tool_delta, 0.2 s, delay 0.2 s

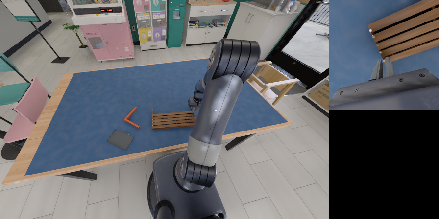R 212 639 466, -1 100 -1, -100 -1 -2, 11. Base. Camera 687, 0 80 60, 100 0 0

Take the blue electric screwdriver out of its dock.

R500499471 B500500500
